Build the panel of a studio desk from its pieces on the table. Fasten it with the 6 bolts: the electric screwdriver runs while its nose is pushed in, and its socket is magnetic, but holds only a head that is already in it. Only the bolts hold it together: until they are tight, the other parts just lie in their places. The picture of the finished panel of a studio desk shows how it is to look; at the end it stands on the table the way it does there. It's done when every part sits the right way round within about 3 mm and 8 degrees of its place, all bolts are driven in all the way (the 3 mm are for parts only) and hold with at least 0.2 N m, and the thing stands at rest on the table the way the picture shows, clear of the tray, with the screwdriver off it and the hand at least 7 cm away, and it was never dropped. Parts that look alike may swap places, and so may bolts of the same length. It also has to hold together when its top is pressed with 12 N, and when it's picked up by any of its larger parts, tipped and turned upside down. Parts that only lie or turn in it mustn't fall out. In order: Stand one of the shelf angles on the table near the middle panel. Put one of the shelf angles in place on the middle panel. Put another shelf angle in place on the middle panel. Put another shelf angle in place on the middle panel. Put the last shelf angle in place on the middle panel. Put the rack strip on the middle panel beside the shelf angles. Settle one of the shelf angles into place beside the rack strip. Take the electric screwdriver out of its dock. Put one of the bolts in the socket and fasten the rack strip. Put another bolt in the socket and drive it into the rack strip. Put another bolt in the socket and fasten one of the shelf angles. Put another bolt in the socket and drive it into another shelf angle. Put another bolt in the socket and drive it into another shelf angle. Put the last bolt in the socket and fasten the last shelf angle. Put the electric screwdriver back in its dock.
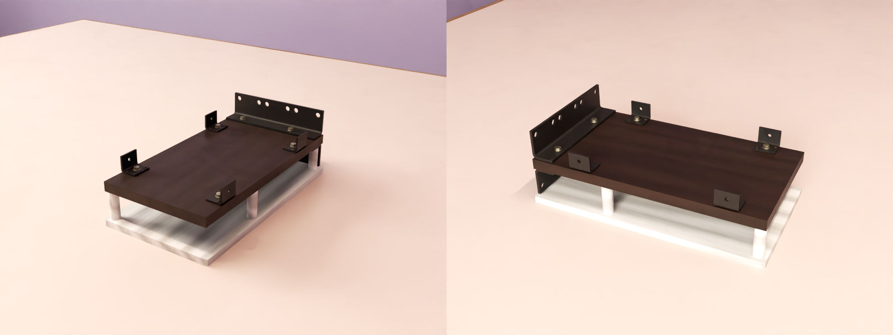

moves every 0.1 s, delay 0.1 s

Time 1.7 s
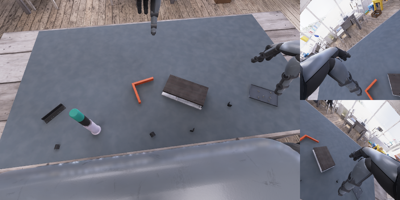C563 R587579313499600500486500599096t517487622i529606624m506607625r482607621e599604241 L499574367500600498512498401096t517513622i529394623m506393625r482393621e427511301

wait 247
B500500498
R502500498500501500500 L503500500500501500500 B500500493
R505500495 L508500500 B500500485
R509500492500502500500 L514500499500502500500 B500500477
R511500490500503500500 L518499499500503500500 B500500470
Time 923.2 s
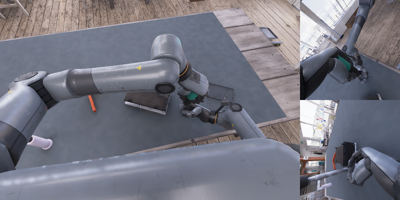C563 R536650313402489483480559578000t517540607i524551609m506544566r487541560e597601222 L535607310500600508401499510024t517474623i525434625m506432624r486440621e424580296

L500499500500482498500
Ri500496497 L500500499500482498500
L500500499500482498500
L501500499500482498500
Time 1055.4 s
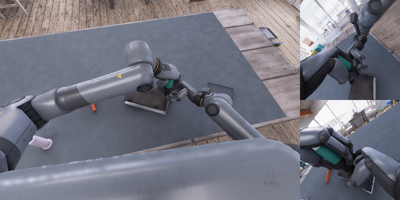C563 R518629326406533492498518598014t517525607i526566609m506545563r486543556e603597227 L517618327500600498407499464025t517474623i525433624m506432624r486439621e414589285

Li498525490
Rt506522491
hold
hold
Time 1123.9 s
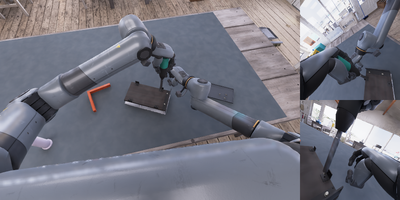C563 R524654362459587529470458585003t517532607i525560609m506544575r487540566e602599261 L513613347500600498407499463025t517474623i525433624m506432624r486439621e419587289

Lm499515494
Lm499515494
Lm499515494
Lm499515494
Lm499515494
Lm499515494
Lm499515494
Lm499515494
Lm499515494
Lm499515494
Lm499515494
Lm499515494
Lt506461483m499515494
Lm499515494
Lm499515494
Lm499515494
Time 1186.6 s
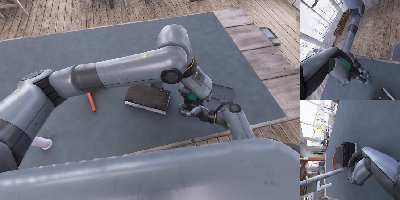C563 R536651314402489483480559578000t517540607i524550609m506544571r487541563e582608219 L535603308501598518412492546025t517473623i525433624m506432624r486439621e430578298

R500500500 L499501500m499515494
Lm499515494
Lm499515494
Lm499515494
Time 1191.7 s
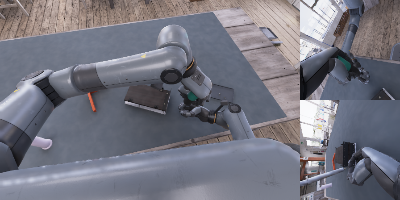C563 R536651314402489483480559578000t517540607i524550609m506544572r487541564e582608219 L535604308501598518412492546025t518473623i525432625m506431625r486439621e429579298

Lm499515494
Lm499515494
Lm499515494
Lm499515494
Lm499515494
Lm499515494
Lm499515494
Lm499515494
Lm499515494
Lm499515494
Lm499515494
Lm499515494
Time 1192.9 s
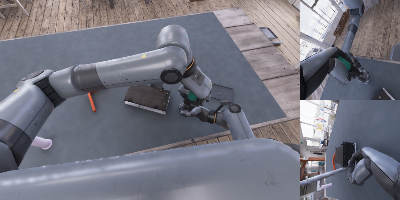C563 R536651314402489483480559578000t517540607i524550609m506544572r487541564e582608219 L535604308501598518412492546025t518473623i525432625m506431625r486439621e429579298

Lm499515494
Lm499515494
R503499501t501500500 L498496500500498500500m499515494
R512497503502500498500t500497500i500503500m500500501r500499501 L493490504499493500500m499515494
R515491506505500494500t500494500i501508500m500500502r500499503 L485487509497486499500m499515494
R508478511512500486500t500493500i501510500m500500503 L476490514496479498500m499515494
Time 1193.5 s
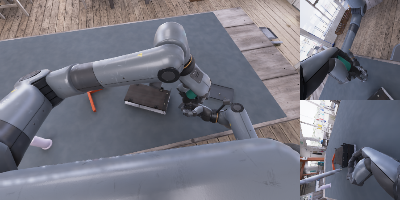C563 R540649315402494483482557580000t517538607i524553608m506544573r487540565e584607219 L532601310499599516407493536025t518473623i525432625m506431625r486439621e426579297

R499467513517500480500 L470496517495474498500t505462483m499515494
R494464513519500478500 L468498518494471498500m499515493
R494467513519500477500 L468499518494471498500m499515493
R495474513519500478500 L468499519494472498500m499515494
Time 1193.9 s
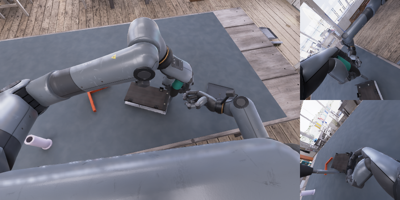C563 R539636321406531486498536593003t517533607i525560608m506544575r487540566e589603215 L518600318498600506400498496025t518473623i525432625m506431624r486439621e414582290

R495481513519499478500 L470502518495474498500m499515494
R494487512519499478500 L476509515496479499500m499515494
R493493512519500478500e490505497 L483515510497486499500m499515494
R493500512519500478500 L492517504m499515494
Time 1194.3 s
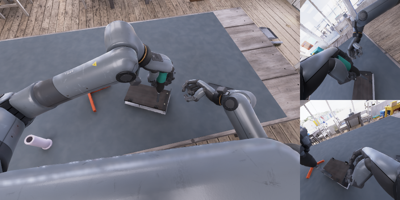C563 R537630326420559496504512599003t517533607i525560609m506544575r487540566e589603215 L507603324499600499406499466025t518473623i525432625m506431624r486439621e407585284

R493506512519500478500 L499518500m499515494
R493513511520500478500 L501518500m499515494
R494520511520500478500 L501515500m499515494
R493525511519500478500 Lm499515494
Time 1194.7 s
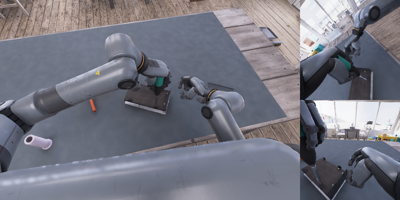C563 R534636332447582520501477597003t517533607i525560609m506544575r487540567e578607213 L506612324500600498407499464025t518473623i525432625m506431624r486439621e405588279

R493528510518500480500 L500501499m499515494
R495529507514500484500e473505495 Lm499515494
R497527504509500489500e484503498 Lm499515494
R499524502505500495500 L501498500i499524491m499515494
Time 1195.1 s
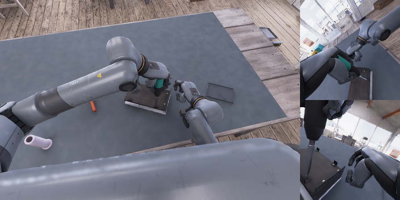C563 R532649336468587537493458591003t517533607i525560609m506544575r487540567e568609211 L506613324500600499407499464025t518473623i525432625m506431624r486439621e406588279

R501518500 Lm499515494
R501509500 L500499500500499500500m499515494
Lm499515494
Lm499515494
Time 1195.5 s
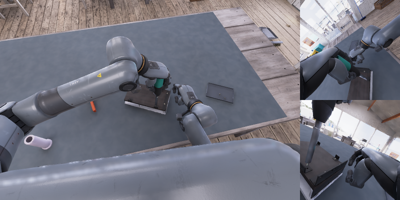C563 R532653336468587539493457590003t517533607i525560609m506544575r487540567e566610211 L506613324500600499407499463025t518473623i525432625m506431624r486439621e405588279

Lt504462483m499515494
Lm499515494
Lm499515494
Lt506462484m499516494
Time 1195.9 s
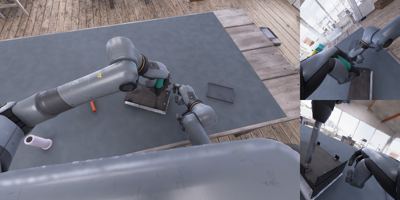C563 R532653336468587539493457590003t517533607i525560609m506544575r487540567e566610211 L506613324500600498407499463025t516473623i525432625m506431624r486439621e405589279

R500500499 Lm499516494
Lm499516494
Lm499516493
Lm499516493
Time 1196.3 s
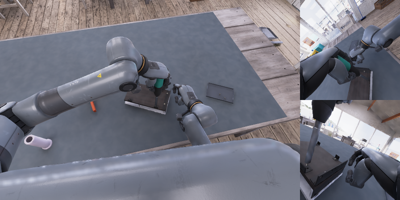C563 R532653336468587539493457590003t517533607i525560609m506544575r487540567e567610211 L506613324500600498407499463025t516473623i525432625m506431624r486439621e406589279

Lm499516493
Lm499516494
Lm499516494
Lt507462483m499516494
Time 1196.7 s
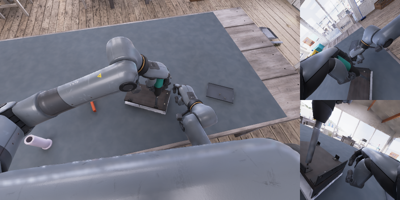C563 R532653336468587539493457590003t517533607i525560609m506544575r487540567e567610211 L506613324500600498407499463025t516473623i525432625m506431624r486439621e406588279

Lm499516494
Lm499516494
Lm499515494
Lm499515494
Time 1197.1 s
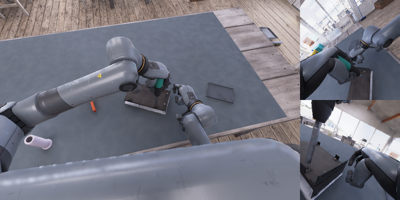C563 R532653336468587539493457590003t517533607i525560609m506544575r487540567e566610211 L506613324500600498407499463025t518473623i525432625m506431624r486439621e406588279

Lm499515494
Lm499515494
Lm499515494
Lm499515494
Lm499515494
Lm499515494
Lt505462483m499515494
Lm499515494
Lm499515494
Lm499515494
Lm499515494
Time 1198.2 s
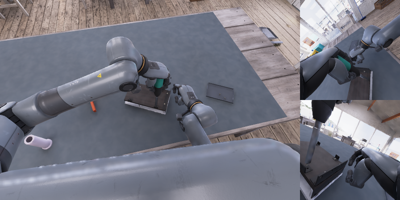C563 R532653336468587539493457590003t517533607i525560609m506544575r487540567e566610211 L506613324500600498407499463025t517473623i525432625m506431624r486439621e406588279

Lm499515494
Lm499515494
Lm499515494
Lm499515494
Lm499515494
Lm499515494
Lm499515494
Lm499515494
Lm499515494
Lm499515494
Lm499515494
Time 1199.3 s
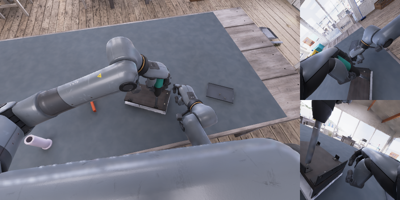C563 R532653336468587539493457590003t517533607i525560609m506544575r487540567e566610211 L506613324500600498407499463025t517473623i525432625m506431624r486439621e406588279

Lm499515494
Lm499515494
Lm499515494
Lm499515494
Lm499515494
L501499500m499515494
L501500500m499515494
L502501500m499515494
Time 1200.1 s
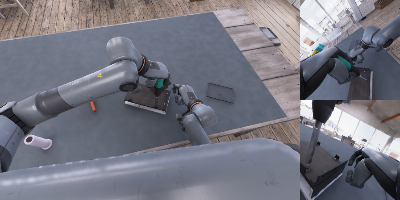C563 R532653336468587539493457590003t517533607i525560609m506544575r487540567e567610211 L507613324500600498407499463025t517473623i525432625m506431624r486439621e406589279

L502502499m499515494
L501501499m499515494
L500501499m499515494
Lm499515494
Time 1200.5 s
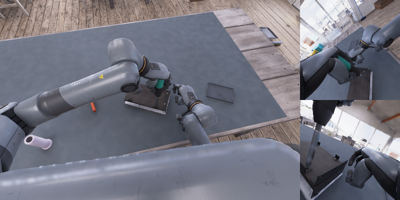C563 R532653336468587539493457590003t517533607i525560609m506544575r487540567e566610211 L507614324500600498407499463025t517473623i525432625m506431624r486439621e406589279

L500501500m499515494
L500501500m499515494
Lm499515494
L500500500m499515494
